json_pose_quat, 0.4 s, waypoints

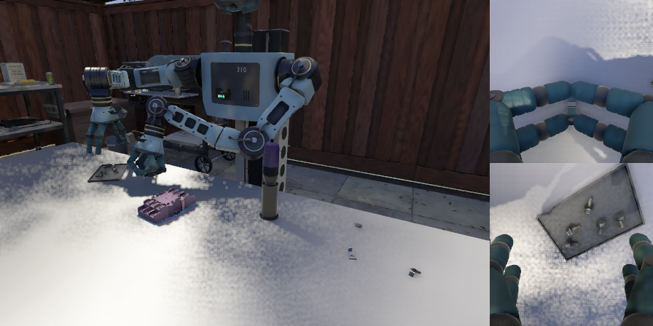R 401 -331 91, 0 0 -100, 99 17 0, 112, tips 19 -66 131, 19 66 131, -19 66 131, -19 -66 131. L 447 -128 25, 41 -2 -91, -5 -100 0, 0, tips 19 6 109, 19 -7 109, -19 -10 109, -19 10 109. Base. Camera 1003 543 375, -82 -46 -34, -49 87 1
{"right": {"position": [0.401, -0.331, 0.091], "rotation": [0.001, 0.644, 0.765, 0.002], "gripper": 0.112, "thumb": [0.019, -0.066, 0.131], "index": [0.019, 0.066, 0.131], "middle": [-0.019, 0.066, 0.131], "ring": [-0.019, -0.066, 0.131]}, "left": {"position": [0.447, -0.128, 0.025], "rotation": [0.006, 0.977, -0.022, 0.211], "gripper": 0.000, "thumb": [0.019, 0.006, 0.109], "index": [0.019, -0.007, 0.109], "middle": [-0.019, -0.010, 0.109], "ring": [-0.019, 0.010, 0.109]}, "base": [0.000, 0.000, 0.000]}

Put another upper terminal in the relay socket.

{"right": {"rotation": [0.002, 0.644, 0.765, 0.001]}, "left": {"position": [0.486, -0.005, 0.048], "rotation": [0.003, 0.996, -0.048, 0.081], "thumb": [0.019, 0.006, 0.108], "index": [0.019, -0.006, 0.108], "middle": [-0.019, -0.008, 0.107], "ring": [-0.019, 0.007, 0.107]}}
